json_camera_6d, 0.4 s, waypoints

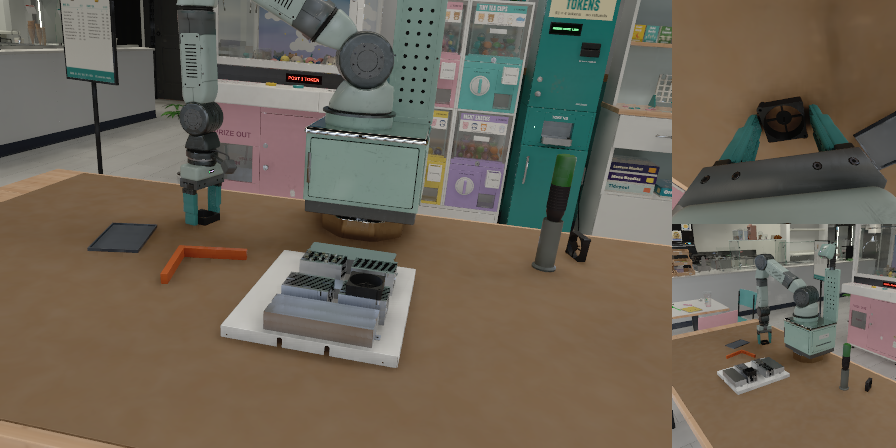R -306 -21 1253, -7 94 33, -45 27 -85, 68. Camera 428, 7 -94 -33
{"arm": {"position": [-0.306, -0.021, 1.253], "rotation": [0.892, 0.207, -0.402, -0.447, 0.267, -0.854], "gripper": 0.068}}

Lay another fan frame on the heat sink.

{"arm": {"position": [-0.306, -0.021, 1.253], "rotation": [0.892, 0.211, -0.401, -0.447, 0.267, -0.854], "gripper": 0.028}}
